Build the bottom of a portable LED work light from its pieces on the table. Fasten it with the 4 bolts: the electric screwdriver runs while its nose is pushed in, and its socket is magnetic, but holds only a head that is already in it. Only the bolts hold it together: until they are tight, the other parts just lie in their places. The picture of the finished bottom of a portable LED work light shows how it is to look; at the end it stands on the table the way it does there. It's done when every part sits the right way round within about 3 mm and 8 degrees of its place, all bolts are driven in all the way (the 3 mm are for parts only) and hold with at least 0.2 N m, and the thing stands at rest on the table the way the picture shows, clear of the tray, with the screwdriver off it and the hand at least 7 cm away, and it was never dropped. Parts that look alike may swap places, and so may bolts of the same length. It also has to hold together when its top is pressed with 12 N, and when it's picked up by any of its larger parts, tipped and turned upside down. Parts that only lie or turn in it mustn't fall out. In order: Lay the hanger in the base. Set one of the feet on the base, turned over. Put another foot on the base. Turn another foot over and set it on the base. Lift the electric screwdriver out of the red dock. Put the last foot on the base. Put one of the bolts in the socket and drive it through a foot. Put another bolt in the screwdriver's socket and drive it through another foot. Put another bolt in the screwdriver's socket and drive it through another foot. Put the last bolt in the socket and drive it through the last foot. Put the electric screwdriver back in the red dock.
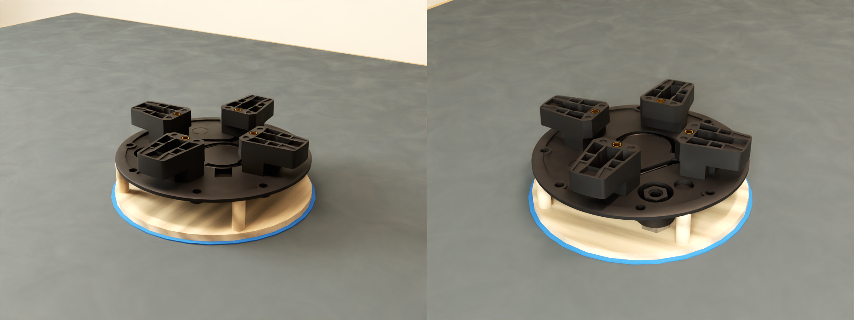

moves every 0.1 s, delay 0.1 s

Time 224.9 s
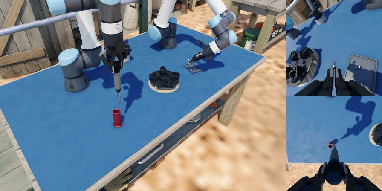C540 R476612434500600499574501567035 L580675546421560514546542578003

R535490541501497499500 L491491490531474525500
R536491542501497499500 L489492491528478522500
R537492542 L486494492523483518500
R537493542500498500500 L485497495515489513500
R536495543501497499500 L486499497508495507500
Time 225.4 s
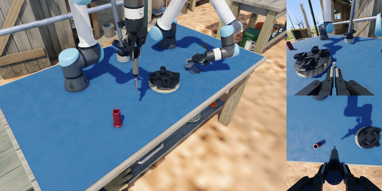C540 R496608457500600499571501570035 L573671541403523500501504600003

R537495543501497499500 L490500498
R536495541501498499500 L496501499501499500500
R536494542
R536495542501499500500
R536496542
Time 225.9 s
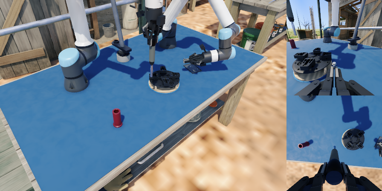C540 R516605480500600500568500573035 L570671540402519498498499600003

R536498542
R536498542500500499500
R535499542
R535500543501501499500
R534501541501502499500
